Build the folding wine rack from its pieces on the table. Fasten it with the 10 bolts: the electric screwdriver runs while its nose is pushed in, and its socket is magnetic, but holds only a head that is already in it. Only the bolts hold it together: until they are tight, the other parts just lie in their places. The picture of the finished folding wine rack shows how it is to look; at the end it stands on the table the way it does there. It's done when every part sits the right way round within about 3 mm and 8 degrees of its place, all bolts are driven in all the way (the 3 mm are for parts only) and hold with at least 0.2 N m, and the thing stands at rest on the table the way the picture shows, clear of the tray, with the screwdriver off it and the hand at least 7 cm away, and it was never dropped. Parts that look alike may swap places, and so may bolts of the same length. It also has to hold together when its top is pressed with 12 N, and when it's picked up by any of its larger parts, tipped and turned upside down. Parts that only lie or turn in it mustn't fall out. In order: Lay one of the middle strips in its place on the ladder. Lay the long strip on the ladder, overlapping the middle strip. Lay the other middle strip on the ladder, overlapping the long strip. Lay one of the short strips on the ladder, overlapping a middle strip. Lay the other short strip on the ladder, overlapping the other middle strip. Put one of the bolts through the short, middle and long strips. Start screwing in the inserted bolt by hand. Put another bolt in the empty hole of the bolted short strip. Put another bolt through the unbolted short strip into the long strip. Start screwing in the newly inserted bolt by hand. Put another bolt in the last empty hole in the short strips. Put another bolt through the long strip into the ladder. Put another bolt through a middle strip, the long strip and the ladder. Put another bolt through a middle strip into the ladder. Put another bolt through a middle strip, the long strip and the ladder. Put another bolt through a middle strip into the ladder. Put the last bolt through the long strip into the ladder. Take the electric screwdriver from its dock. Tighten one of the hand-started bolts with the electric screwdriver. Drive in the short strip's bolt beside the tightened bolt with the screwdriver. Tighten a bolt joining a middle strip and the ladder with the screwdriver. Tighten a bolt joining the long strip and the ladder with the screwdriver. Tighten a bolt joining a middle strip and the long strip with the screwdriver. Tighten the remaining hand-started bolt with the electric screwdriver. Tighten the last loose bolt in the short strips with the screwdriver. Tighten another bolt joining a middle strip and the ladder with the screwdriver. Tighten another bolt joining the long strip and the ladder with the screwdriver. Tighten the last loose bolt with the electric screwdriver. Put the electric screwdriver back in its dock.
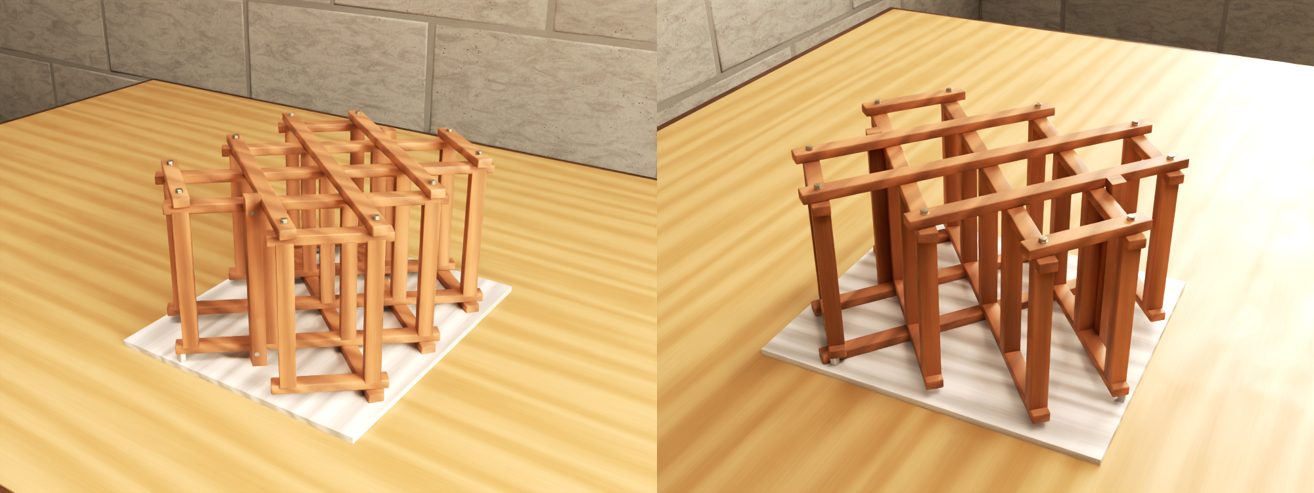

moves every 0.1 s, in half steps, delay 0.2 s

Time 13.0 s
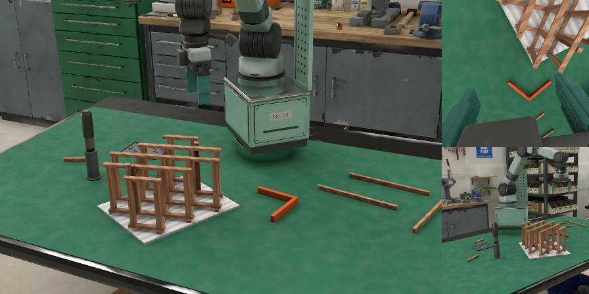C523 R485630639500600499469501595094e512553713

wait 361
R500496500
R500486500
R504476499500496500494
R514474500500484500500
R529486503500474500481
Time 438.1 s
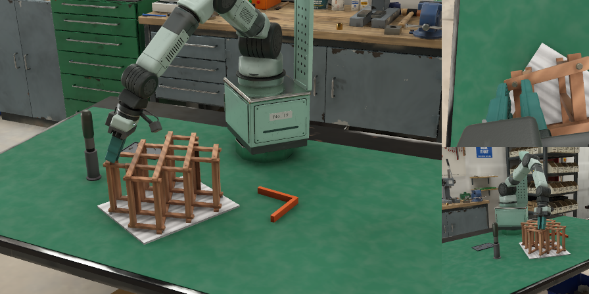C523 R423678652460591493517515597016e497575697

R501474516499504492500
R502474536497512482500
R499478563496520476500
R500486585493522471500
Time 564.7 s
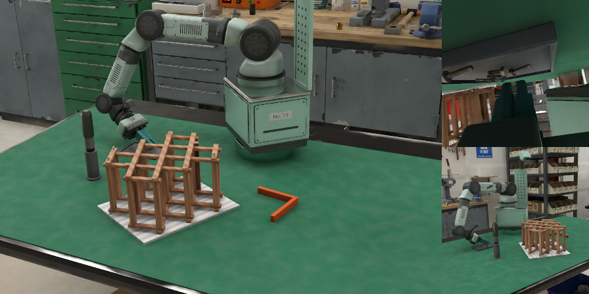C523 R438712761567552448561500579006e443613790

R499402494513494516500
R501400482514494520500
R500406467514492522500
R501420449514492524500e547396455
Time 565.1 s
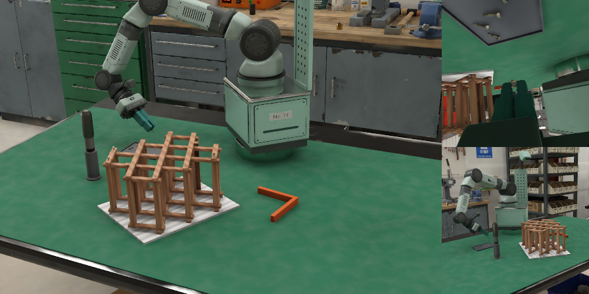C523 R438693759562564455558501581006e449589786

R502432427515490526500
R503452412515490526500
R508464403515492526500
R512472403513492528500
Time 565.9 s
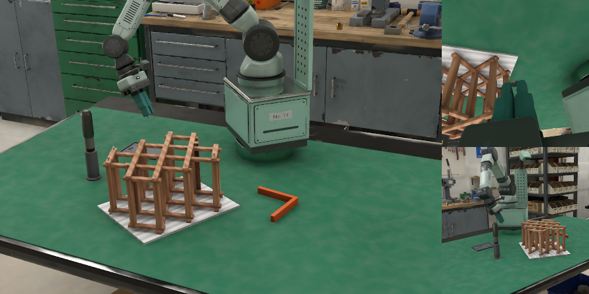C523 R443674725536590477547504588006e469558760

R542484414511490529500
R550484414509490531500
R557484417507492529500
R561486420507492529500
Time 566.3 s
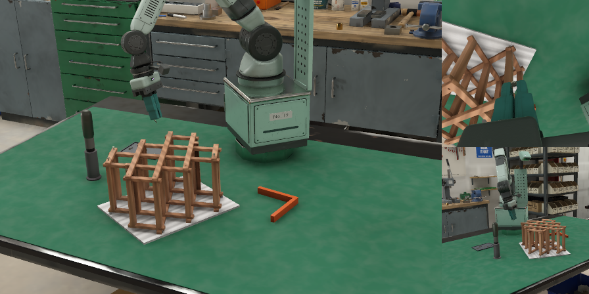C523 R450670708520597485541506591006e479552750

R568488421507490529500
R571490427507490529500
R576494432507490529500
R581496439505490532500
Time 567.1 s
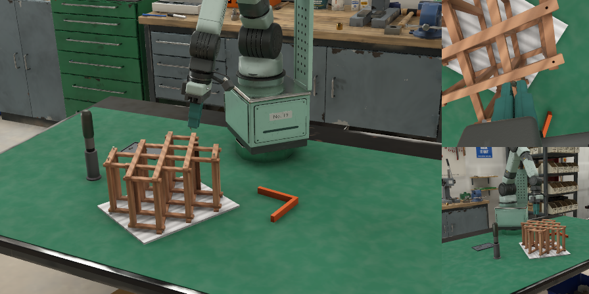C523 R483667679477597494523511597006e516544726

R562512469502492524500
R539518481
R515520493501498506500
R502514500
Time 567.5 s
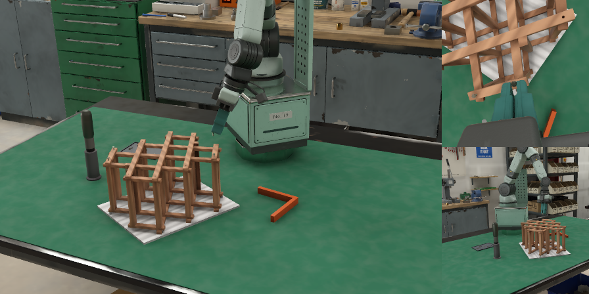C523 R496669673462592494516513598006e529546720

hold
hold
hold
hold
hold
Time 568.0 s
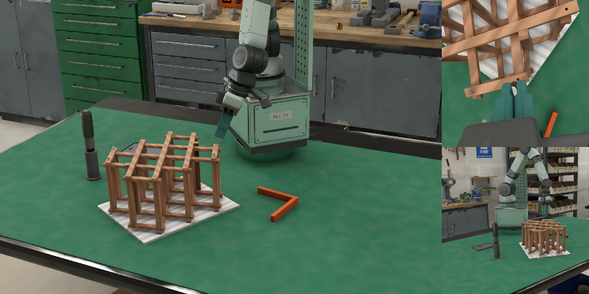C523 R496671673461592494515513598006e532548717

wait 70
R500506500500498500500
R498514500498496498500
R498518500498496498500
R500518500
R500514500500498500500
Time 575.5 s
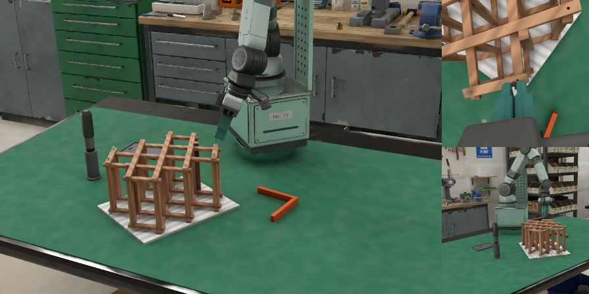C523 R496673673462592493514513598006e532549716

hold
hold
hold
hold
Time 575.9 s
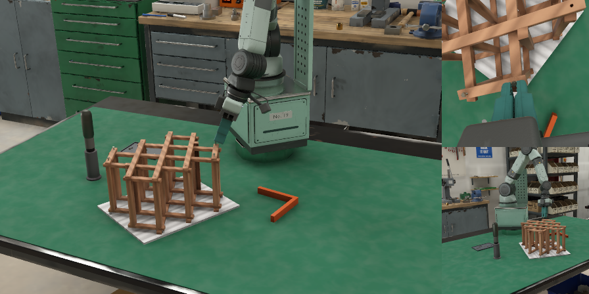C523 R496675673462592492513513598006e533550714

Re490498502
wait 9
R500502500
R500504500
R500506500
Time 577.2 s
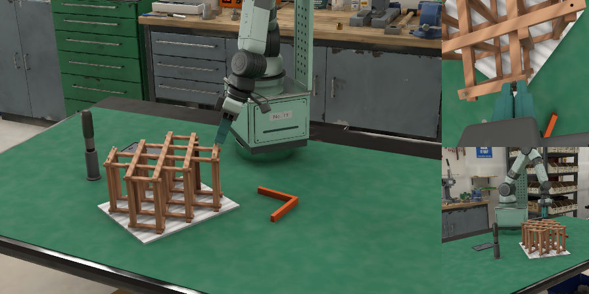C523 R496675673462592492513513598006e532550714

R500508500
R500500500
hold
hold
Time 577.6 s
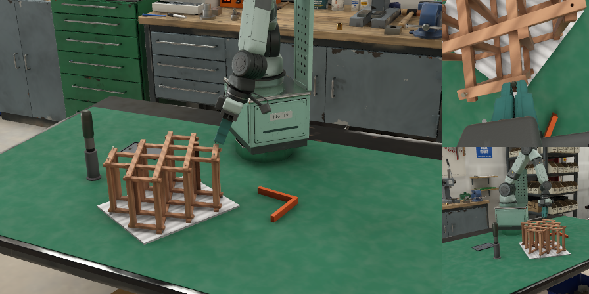C523 R496676673461592492513514598006e532550714

hold
hold
hold
hold
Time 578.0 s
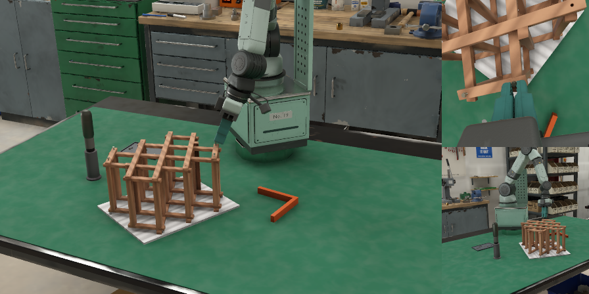C523 R496676673462592492513513598006e532550714

hold
hold
hold
hold
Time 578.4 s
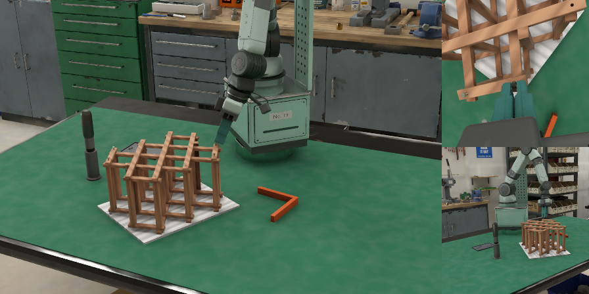C523 R496676673462592492513513598006e532550714

hold
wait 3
R500498500
R500496500
R502496500500498498500
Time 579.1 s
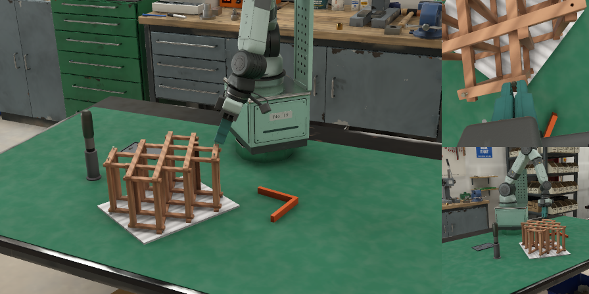C523 R496675673462592492513513598006e532550714

hold
R500500500500498498500
hold
hold
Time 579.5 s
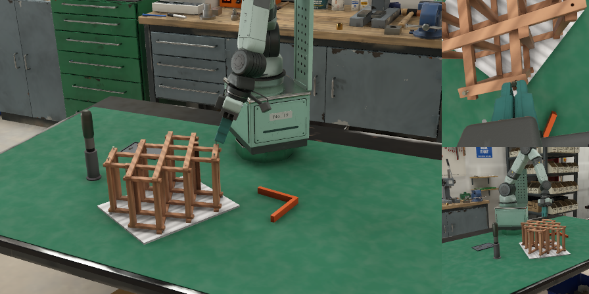C523 R496675673463593492512513598006e531549715

hold
hold
Re508500499
hold
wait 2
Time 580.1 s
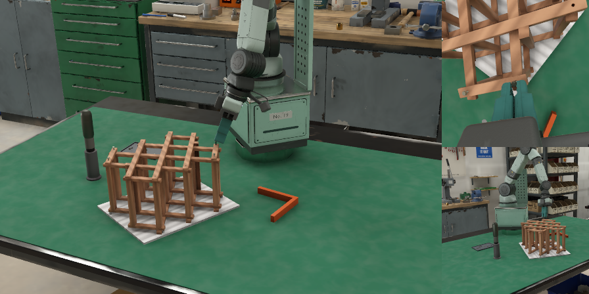C523 R496675673463593492512513598006e532549715

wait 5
R500502500
R500506500
R500508500
R500508500
R500506500
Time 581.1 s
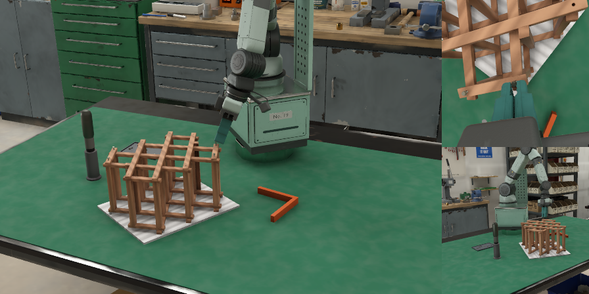C523 R496676673463593492512514598006e532550714

R500506500
R500506500
hold
hold
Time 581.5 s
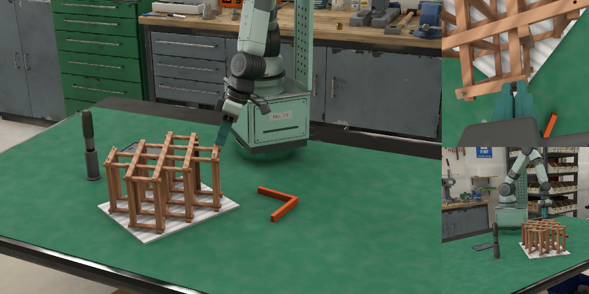C523 R496677673463593492512513598006e533551713

hold
hold
hold
hold
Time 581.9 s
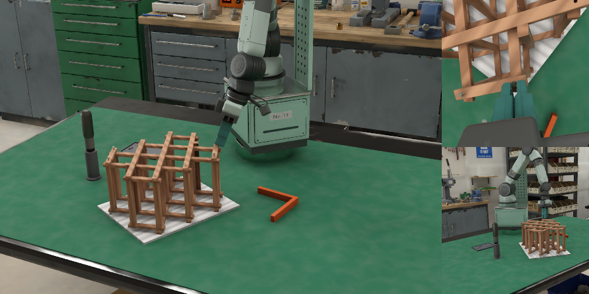C523 R496677673463593492512513598006e533551713

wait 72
R500500500500496498500
R498500500499494496500
hold
hold
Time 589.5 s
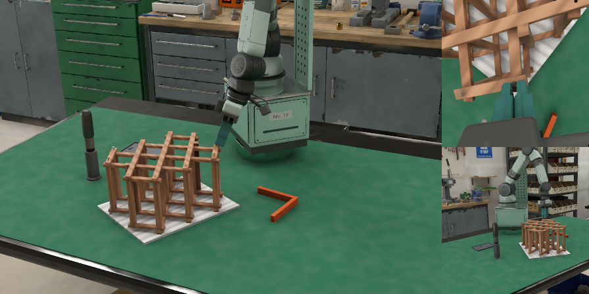C523 R496677673464593491510514599006e532551713

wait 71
R500502500
R500504500
R500504500
hold
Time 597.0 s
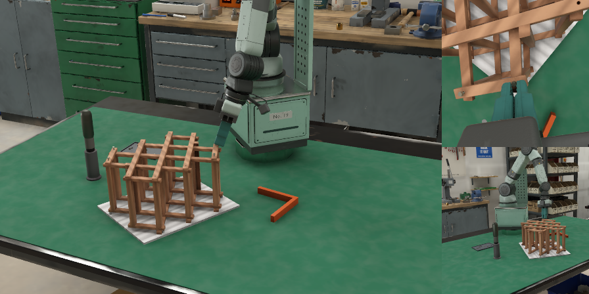C523 R496678673465593490509514599006e531551713

hold
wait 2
Re510502498
R500502502500500500514
R500502500500500500510
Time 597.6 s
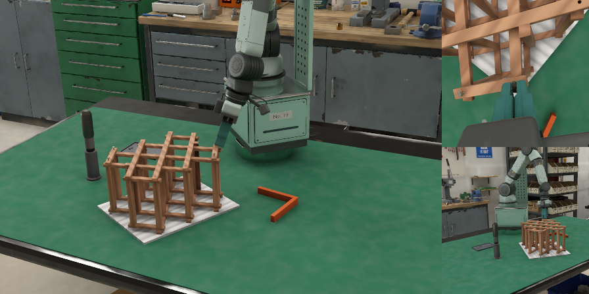C523 R496678673465593490509514599006e532551713

hold
R500500500
hold
hold
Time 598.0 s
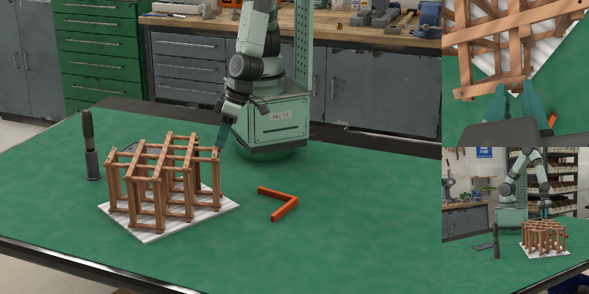C523 R496678673465593490509514599020e533551712

hold
hold
hold
hold
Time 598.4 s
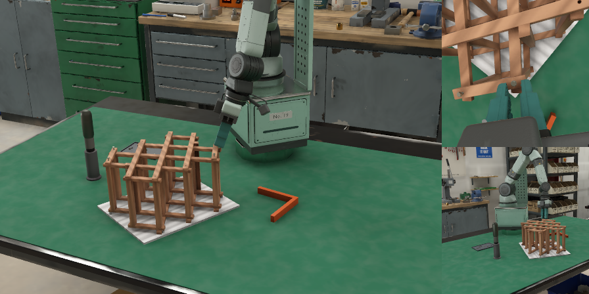C523 R496678673465593490509514599016e533551712

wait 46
R500494500
R500484500
R496476503500506498504
R487476506499514492500
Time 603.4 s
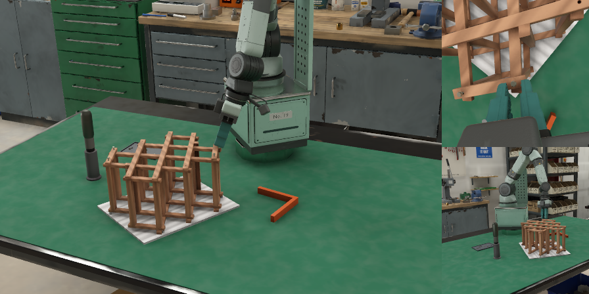C523 R496677673465593490509514599016e532550714

R474480515498522486503
R461484519495528483500
R451490523495530481500
R446492526495532481500
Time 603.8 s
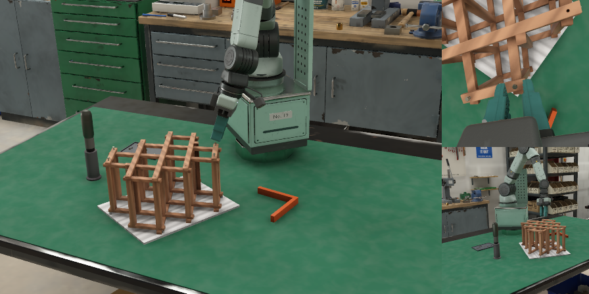C523 R492673675470595493521514597019e523547720

R444494528495532481504
R442496530493532481500
R442498530491532481505
R441500535491532481500
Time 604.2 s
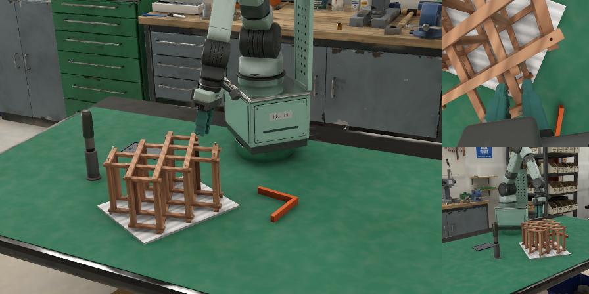C523 R481671680482598494544513589019e510546725

R445502536491532483500
R448502539489532484500
R448502541487532484500
R451502543487530484504
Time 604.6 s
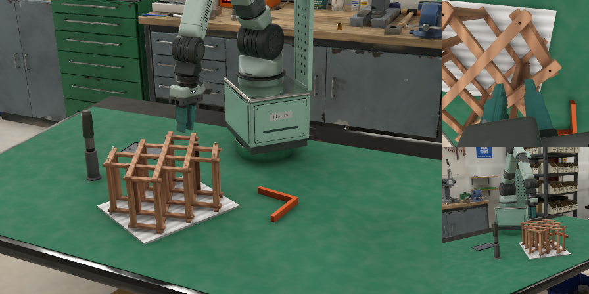C523 R470671686492599491563512577024e501546731

R455504542487530486500
R455504546485532486497
R458504548484532489500
R456506550484532489500
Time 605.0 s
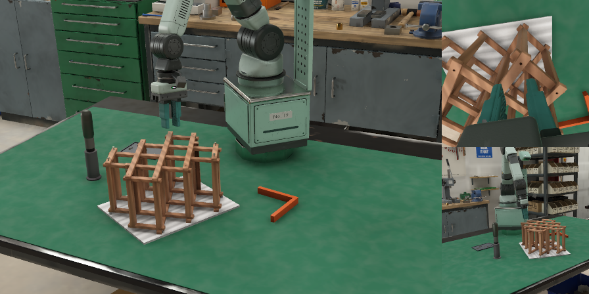C523 R459672696501598482582510557028e489548743

R458508552482532489500
R460510552482532491500e459516580
R459510556480532491500
R463510555481532493500
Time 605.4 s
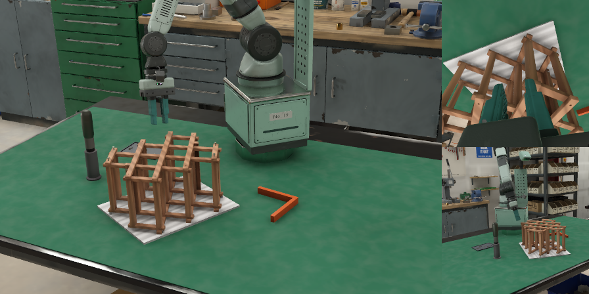C523 R450673707503595469593508535025e480550758

R465508557481532493500
R467510558481530495500
R468510560479530497500
R472512562479532497500
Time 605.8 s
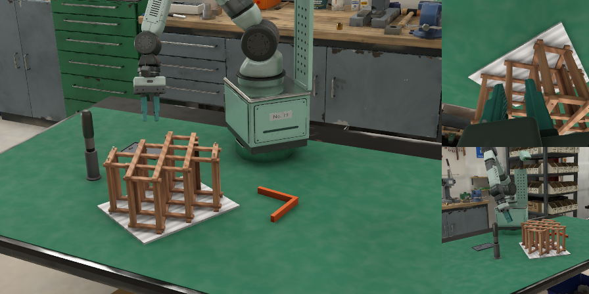C523 R442675719500590456599506512025e474554777

R476512561480532499500
R478514563480532499500
R483516564480532501500
R487516563480530503500
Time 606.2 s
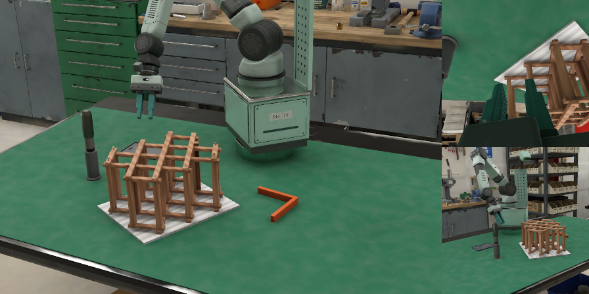C523 R437677730491584446599505491025e474561795

R487518567481532505500
R489518567481532505500
R493524564481532505500
R494532560481530507500
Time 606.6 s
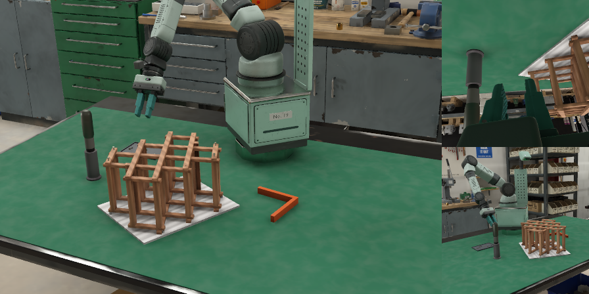C523 R434681743476575438595504468025e480575822

R495544554481530509500
R494560550481532509500
R494572538483530509500
R495582527485528509500
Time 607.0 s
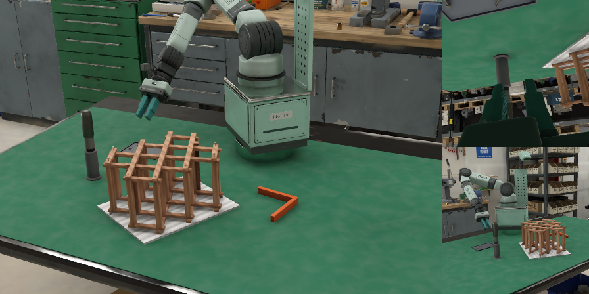C523 R432689757456563436583503445025e500609850

R497586519487524508500
R497582509489518508500
R498568502493512505500
R498546500
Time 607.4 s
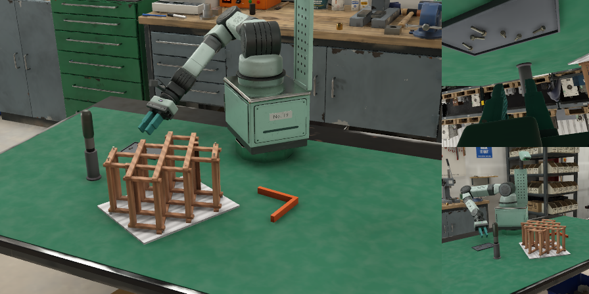C523 R431706763441553439572501430025e515644854

R498526502500502500500
hold
hold
hold
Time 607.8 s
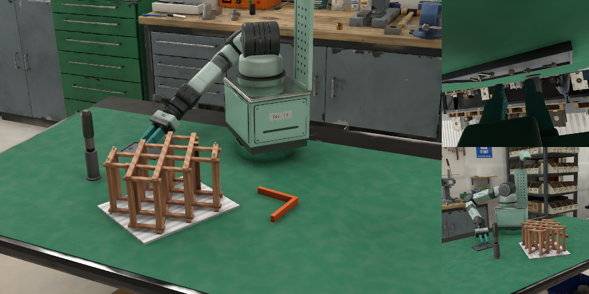C523 R431715763438551441569500428025e518652852

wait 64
R500500500500500500488
R500504500500502500500
R498508498
R498512498500502502500
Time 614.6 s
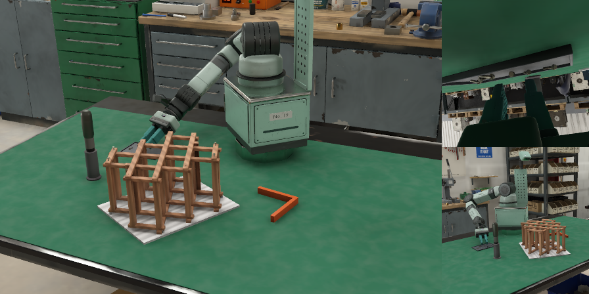C523 R431714763438551441569500428025e518652852

R498512500500502502500
R500510500
R500506500
R500504500
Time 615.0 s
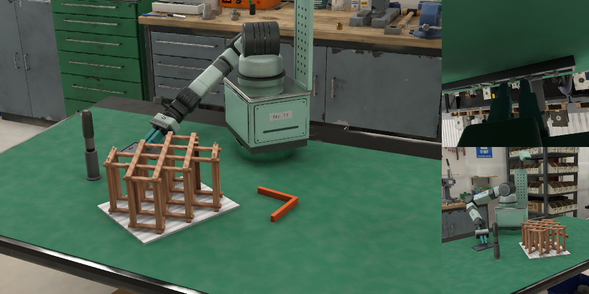C523 R430717763436550442568501427013e519655852

hold
R500500500500500500487
hold
hold
